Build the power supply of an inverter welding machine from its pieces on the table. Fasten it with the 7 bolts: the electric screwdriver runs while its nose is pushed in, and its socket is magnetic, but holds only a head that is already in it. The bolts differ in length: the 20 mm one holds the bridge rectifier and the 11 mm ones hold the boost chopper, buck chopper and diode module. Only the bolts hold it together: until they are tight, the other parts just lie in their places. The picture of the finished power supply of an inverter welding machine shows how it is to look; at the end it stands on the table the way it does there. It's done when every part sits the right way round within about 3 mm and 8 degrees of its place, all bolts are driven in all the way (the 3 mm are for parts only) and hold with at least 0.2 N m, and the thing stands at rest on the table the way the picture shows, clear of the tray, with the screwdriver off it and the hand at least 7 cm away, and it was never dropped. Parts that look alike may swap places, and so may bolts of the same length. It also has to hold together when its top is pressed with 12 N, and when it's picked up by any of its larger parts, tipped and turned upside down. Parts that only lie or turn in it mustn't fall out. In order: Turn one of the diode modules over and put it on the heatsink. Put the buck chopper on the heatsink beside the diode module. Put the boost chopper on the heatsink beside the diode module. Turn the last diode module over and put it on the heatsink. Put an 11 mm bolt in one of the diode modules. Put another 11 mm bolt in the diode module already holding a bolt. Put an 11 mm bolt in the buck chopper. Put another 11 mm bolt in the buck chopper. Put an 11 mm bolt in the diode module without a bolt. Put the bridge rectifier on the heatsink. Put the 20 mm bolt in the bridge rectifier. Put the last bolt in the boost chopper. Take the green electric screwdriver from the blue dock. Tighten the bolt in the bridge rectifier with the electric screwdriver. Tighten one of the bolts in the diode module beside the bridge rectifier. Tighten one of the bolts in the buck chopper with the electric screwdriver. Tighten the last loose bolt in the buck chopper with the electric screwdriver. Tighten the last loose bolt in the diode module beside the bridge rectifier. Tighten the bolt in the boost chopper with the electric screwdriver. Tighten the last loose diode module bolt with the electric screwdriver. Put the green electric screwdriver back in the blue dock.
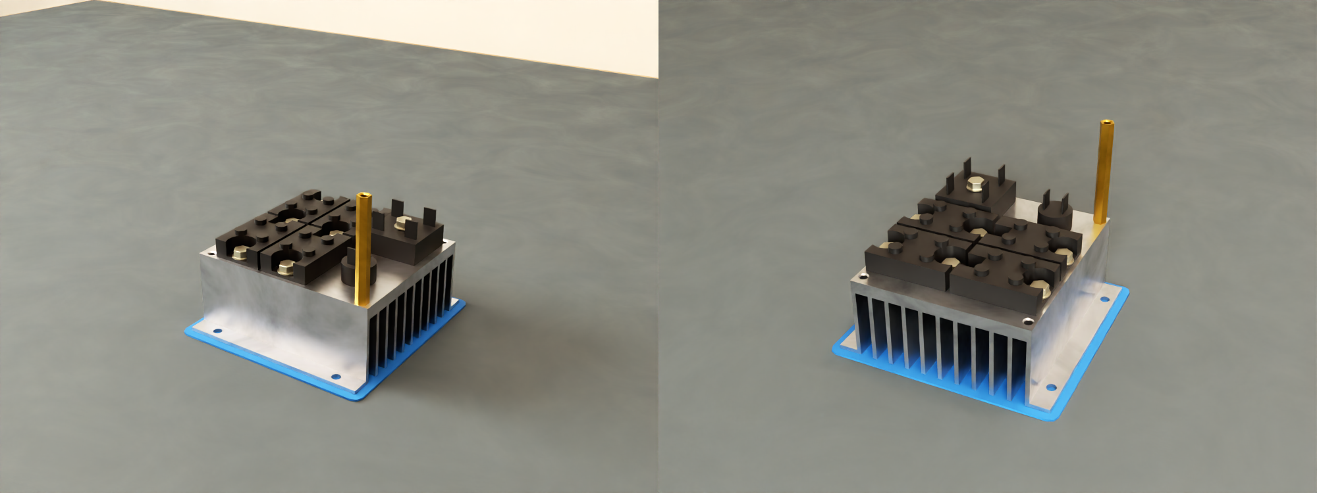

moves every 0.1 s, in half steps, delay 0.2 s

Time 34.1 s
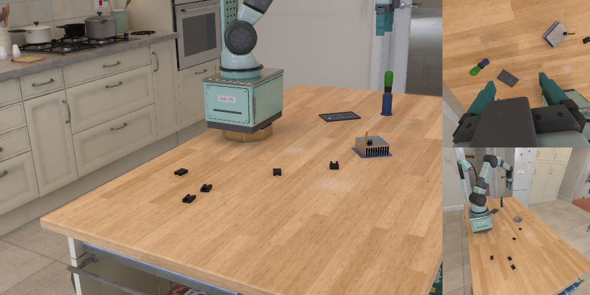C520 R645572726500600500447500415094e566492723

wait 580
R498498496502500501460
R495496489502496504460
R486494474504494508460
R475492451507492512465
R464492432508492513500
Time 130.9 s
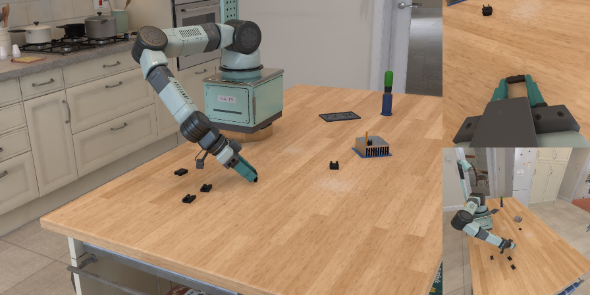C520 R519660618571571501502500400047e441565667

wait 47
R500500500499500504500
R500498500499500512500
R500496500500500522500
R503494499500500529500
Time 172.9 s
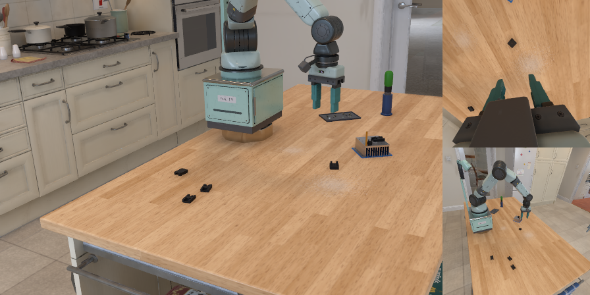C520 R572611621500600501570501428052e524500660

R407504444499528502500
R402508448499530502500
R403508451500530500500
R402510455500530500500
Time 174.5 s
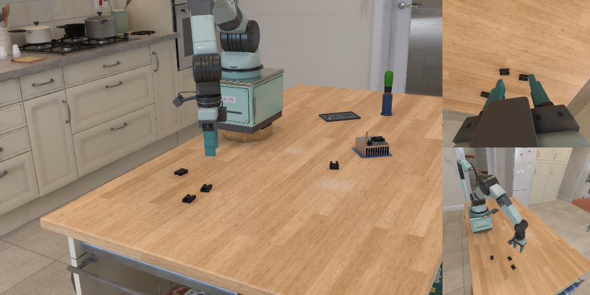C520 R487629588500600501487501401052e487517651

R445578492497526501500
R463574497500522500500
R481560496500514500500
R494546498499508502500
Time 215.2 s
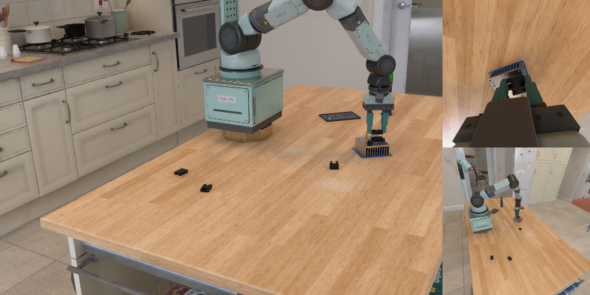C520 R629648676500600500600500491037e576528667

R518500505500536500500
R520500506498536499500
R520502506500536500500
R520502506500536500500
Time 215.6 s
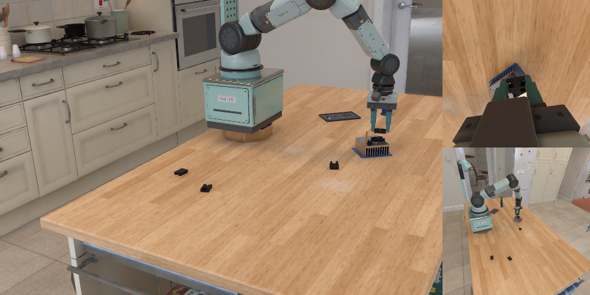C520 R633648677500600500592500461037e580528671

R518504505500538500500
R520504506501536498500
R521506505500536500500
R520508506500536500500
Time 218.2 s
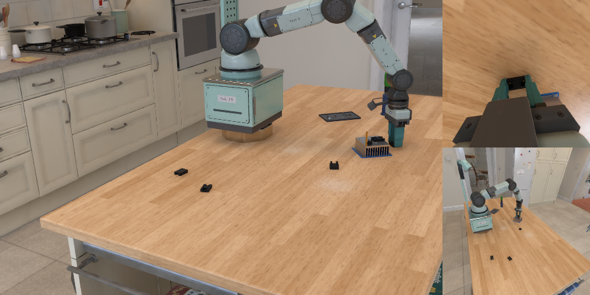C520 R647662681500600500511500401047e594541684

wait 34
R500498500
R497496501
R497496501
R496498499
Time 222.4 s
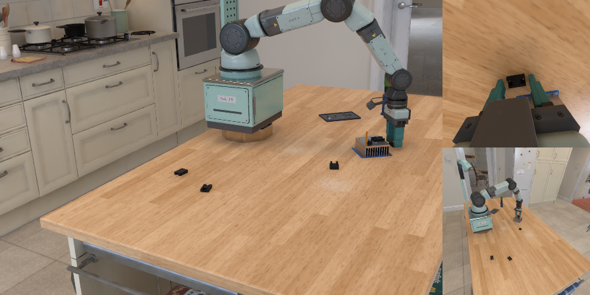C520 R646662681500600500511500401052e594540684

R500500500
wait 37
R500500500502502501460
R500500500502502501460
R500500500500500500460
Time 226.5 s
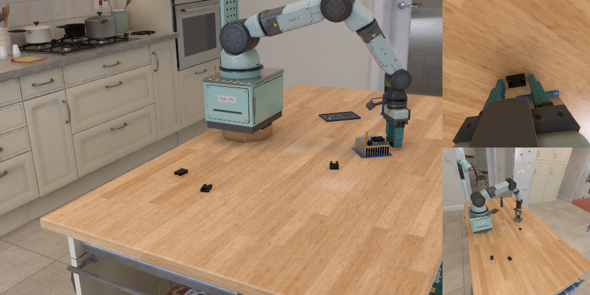C520 R646662681500600500511500401052e594540684

R500500500500500500460
R500500500500500500463
hold
hold
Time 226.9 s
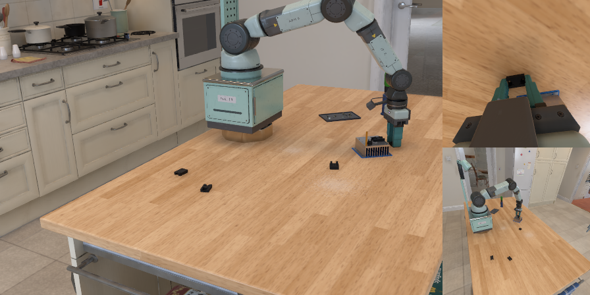C520 R646662681500600500510500401037e594540684

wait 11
R498494499
R498486499500502500500
R497472501500510500500
R496458499500522500500
R491454499500532500500
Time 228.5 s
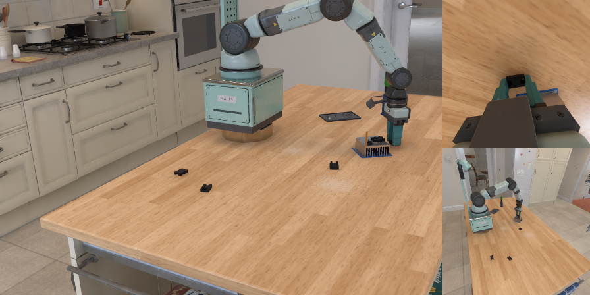C520 R646660681500600500509500400037e593539684

R488460497500536500500
R486466495500538500500
R485472494502538501500
R483480496501538503500
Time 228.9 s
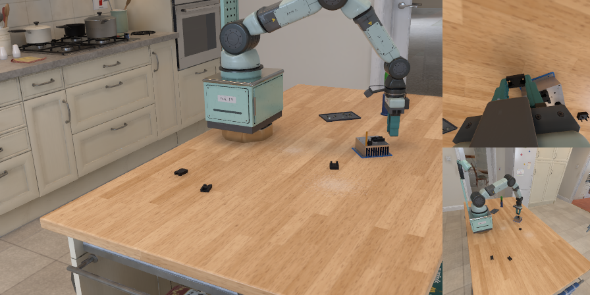C520 R643650680501600500482500402037e590529687

R485484494499538502500
R483484496500538500500
R482486495500538500500
R481490496500538500500
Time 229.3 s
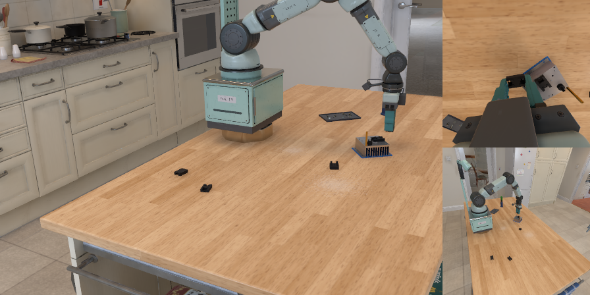C520 R640646679500600500455500411037e589524689

R480492494500536500500
R480494494500538500500
R483494493500538500500
R482496495500538500500
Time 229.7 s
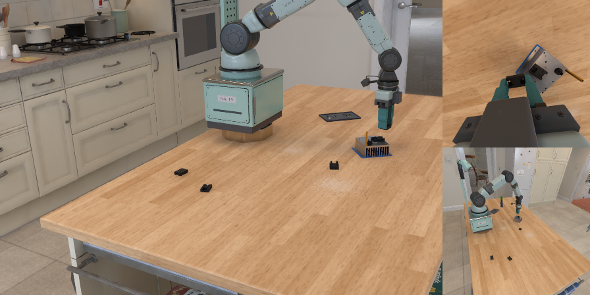C520 R635644678500600500432500427037e587521691

R480498494500538500500
R482500495500538500500
R483502493500538500500
R482504495499536502500
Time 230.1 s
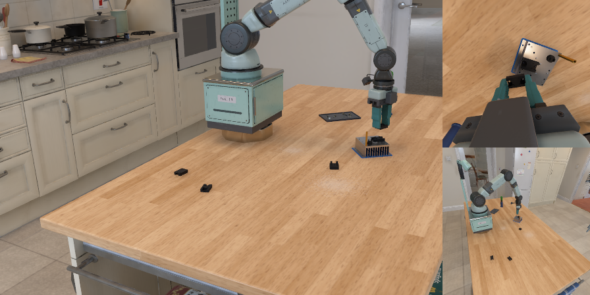C520 R632644677500600500414500449037e587519693

R483506496500538500500
R488510497500536500500
R489514495500536500500
R492514497500528500500
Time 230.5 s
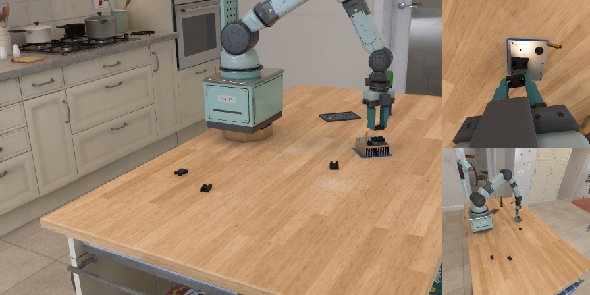C520 R628645676500600500403500475037e587518694

R496512499500516500500
R500508500500506500500
R500504500500502500500
R500500500
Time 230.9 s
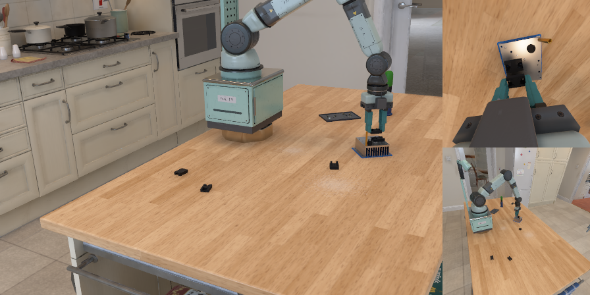C520 R627648676500600500401500489037e588520695

hold
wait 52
R500502500
R500506500
R501510498
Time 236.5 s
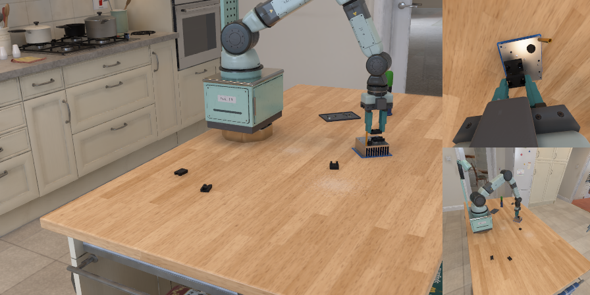C520 R627648676500600500401500489037e588520695

R501514498500502500500
R498516499
R497516501
R500512500
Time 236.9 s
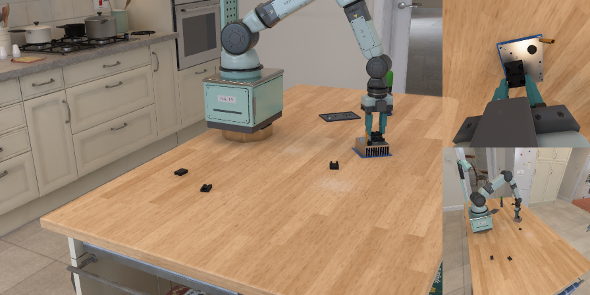C520 R627650676500600500401500490037e589521695

R502508501
R500506500
R499506502
hold
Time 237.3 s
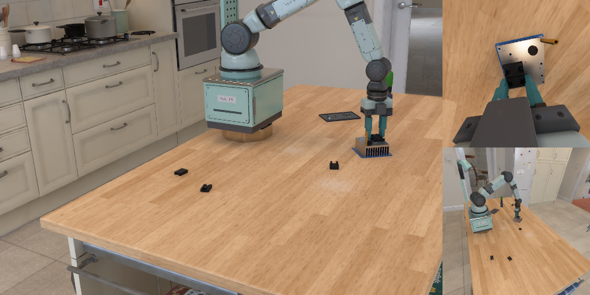C520 R627652676500600500401500490037e590523694

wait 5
R499504502
R499502502
R500500500
R500500500500500500514
R500500500500500500507
hold
hold
hold
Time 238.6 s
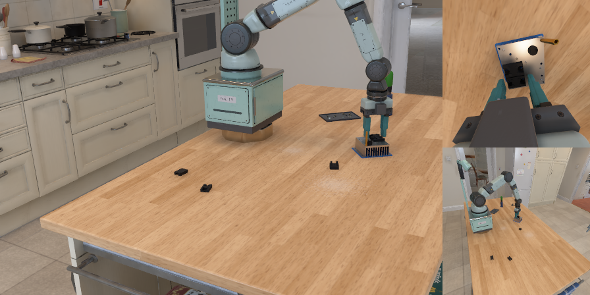C520 R627652676500600500401500490051e590523694

hold
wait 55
R500494500
R498486499500498500500
R491470489500492500500
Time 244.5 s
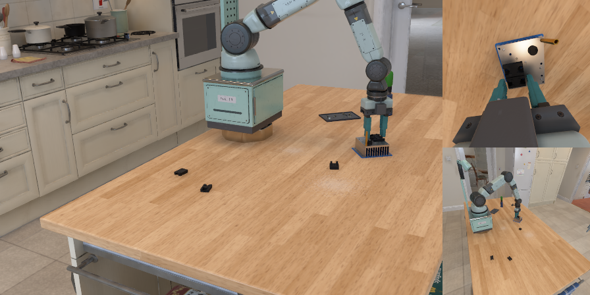C520 R627652676500600500401500490044e590523694

R478452475500486500500
R459448457500480500500e451454462
R443454442500476500486
R431464431502476501500
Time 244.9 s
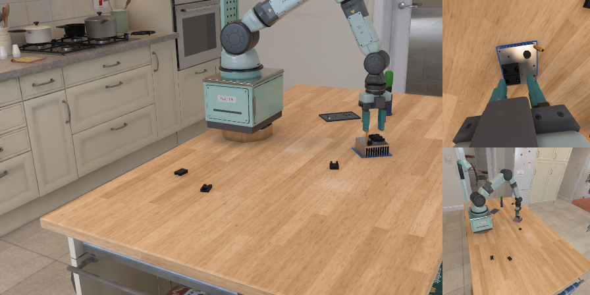C520 R624644672500600500402500482044e586518693

R424474431502478501500
R423480433500478500500
R423480433500480500500
R420482433500480500500
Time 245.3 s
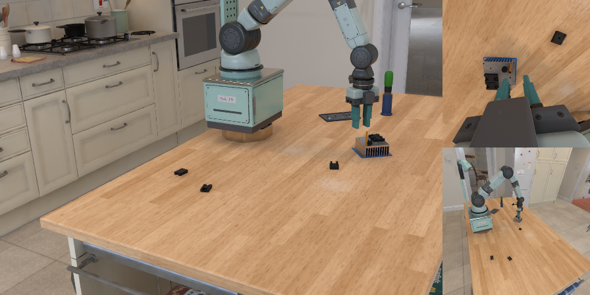C520 R607637656500600500407500463030e571508680

R417486434499480502500
R416492438499480502500
R410492436500482500500
R411496439500482500500
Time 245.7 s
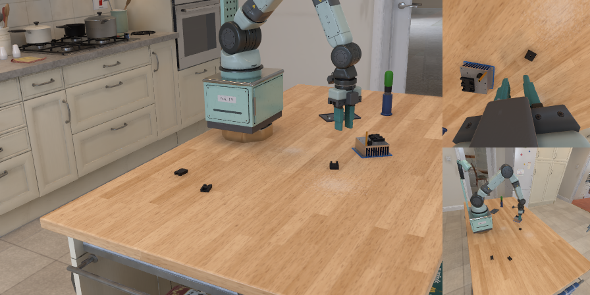C520 R591634644500600500413500451030e561505673

R410498441500482500500
R410500443500482500500
R407500444500482500500
R408502447499482502500
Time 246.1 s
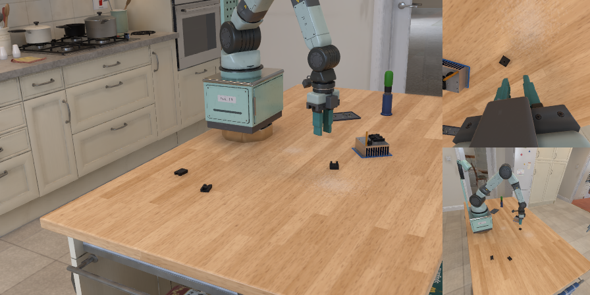C520 R572633632500600500420500440030e547504664

R406504450499482502500
R402506455500482500500
R401506457500482500500
R402506459500482500500
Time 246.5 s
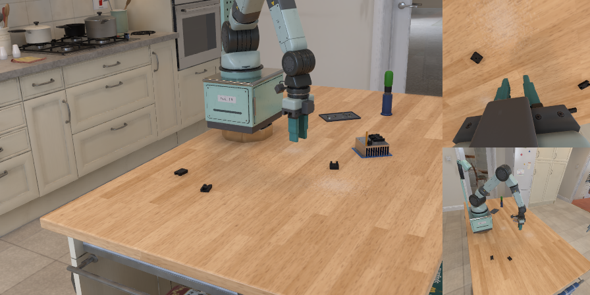C520 R551634621500600500429500429030e532505658

R398506462500480500500
R400510466499480502500
R401512468499482502500
R398516472500482500500
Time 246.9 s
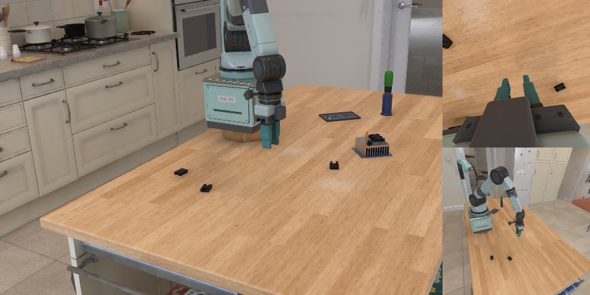C520 R527635612500600500441500419030e512508653

R397518473500480500500
R399524477500480500500
R397530478500478500500
R404536481500478500500
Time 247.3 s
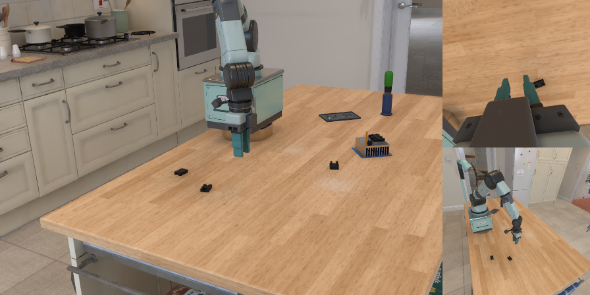C520 R505639607500600500454500411030e496513651

R419540484499480502500
R433544488499482502500
R451542493500484500500
R472534498500488500500
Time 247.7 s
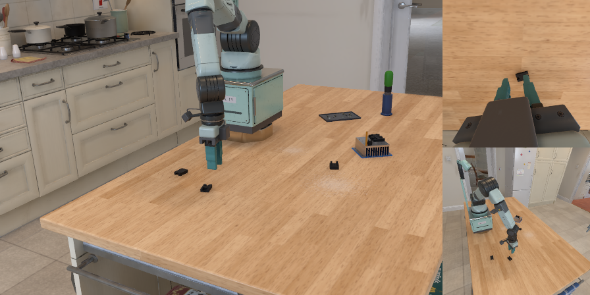C520 R487648603500600500468500405030e482522649

R486526500499492502500
R494514498
R498506499
hold
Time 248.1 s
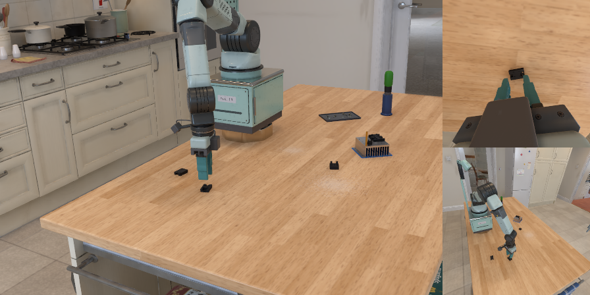C520 R483654603500600500474500403030e479527648

hold
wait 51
R502506501
R502512501
R500522500
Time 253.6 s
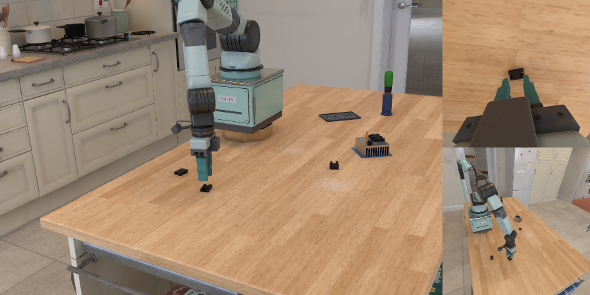C520 R483654603500600500474500403030e480527647

R499530497
R501528498
R501520498
R500512500
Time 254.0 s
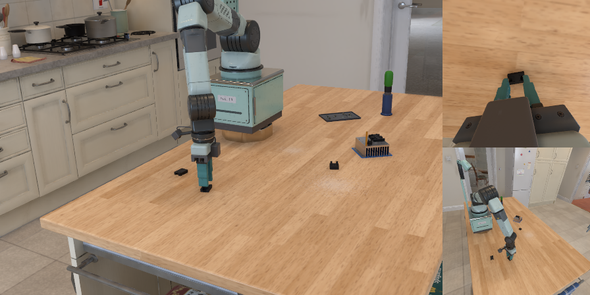C520 R483659603500600500474500403030e480531645

hold
R500502500
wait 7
R500498500
hold
R500498500
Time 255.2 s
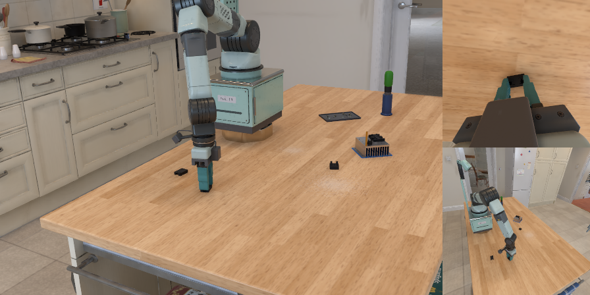C520 R483661603500600500474500403030e480532645

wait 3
R500500500501500498486
hold
hold
R500500500
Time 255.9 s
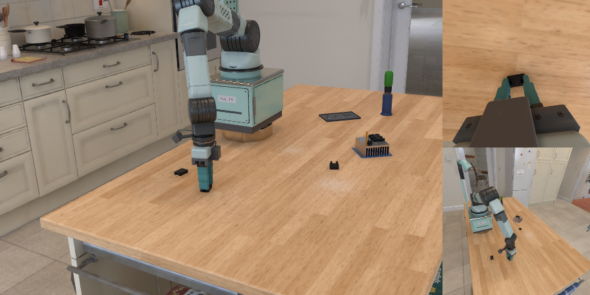C520 R483661603500600500474500403030e480532645

hold
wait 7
R500496500
R500488500
R504470501500502500500e497478512
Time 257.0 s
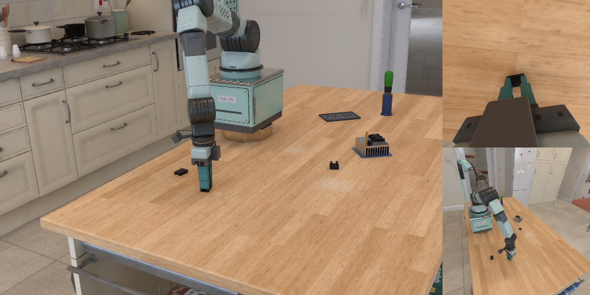C520 R483661603500600501474501403020e479532645

R511448502500506500500
R522432503500510500500
R537422506500514500500
R555420508500518500500
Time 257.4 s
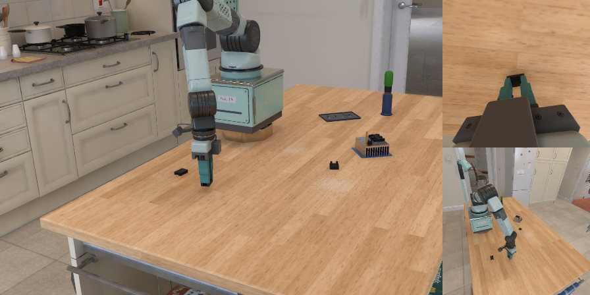C520 R485652603500600500471500404020e481524649

R570426511500520500500
R582434515500520500500
R584448519503520499500
R587456521503520499500
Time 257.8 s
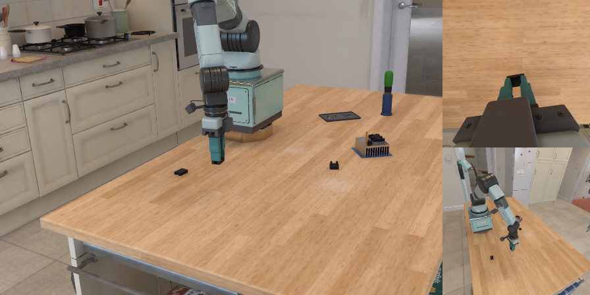C520 R495638605500600499460500408020e488513653

R591462523501520498500
R596464527500520500500
R599470529500520500500
R601476533500520500500
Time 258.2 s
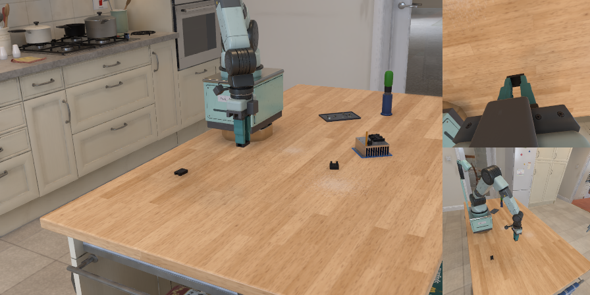C520 R514627609500600500447500415020e501504657

R602480536500518500500
R599484536500518500500
R596486537501520498500
R598490541501520498500
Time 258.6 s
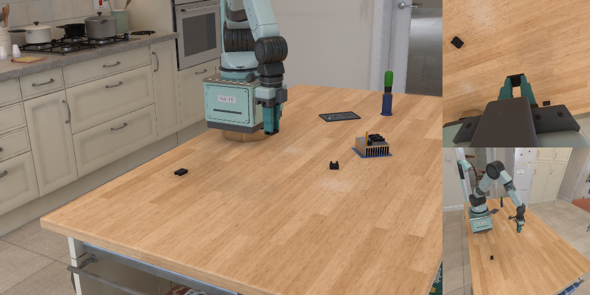C520 R536622615500600500435500424020e516499661

R593494544500518500500e552494519
R595496548500518500500
R593498549500520500500
R587500550500520500500
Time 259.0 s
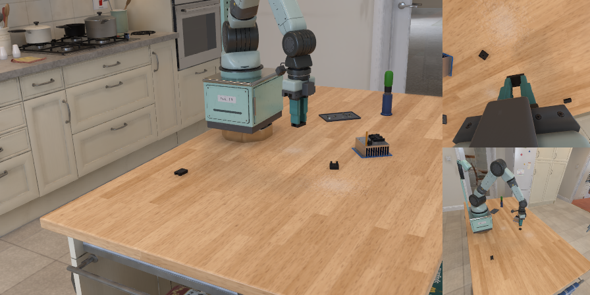C520 R559620625500600500423500436020e532497667

R585500553501520498500
R589502558499520497500
R588508560498520499500
R585514563500520500500
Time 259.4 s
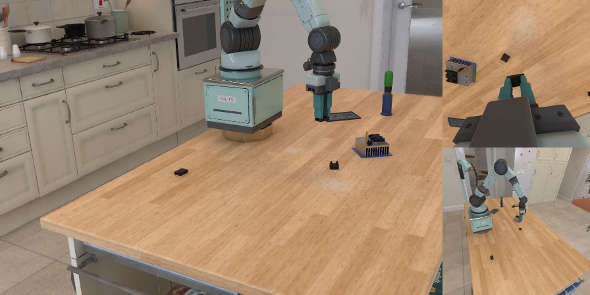C520 R576619634500600500416500446020e541496670

R582520564500520500500
R580526564500522500500
R580530564501522498500
R574538562501522498500
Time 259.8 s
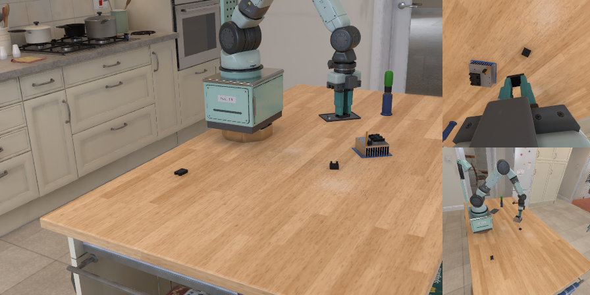C520 R597623649500600499408500461020e558500678

R566548560500522500500
R558558557500522500500
R546562543498520499500
R529558529498516499500
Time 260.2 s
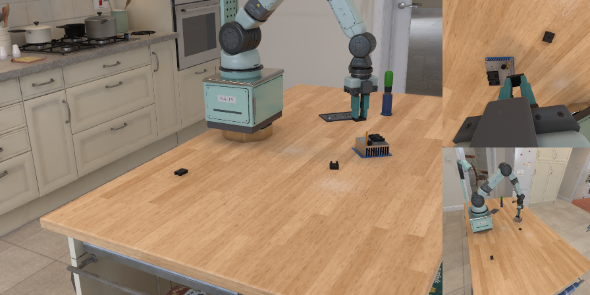C520 R610630660500600500403500475020e569505683

R516548516500510500500
R509538508500508500500
R503524502
R500514500
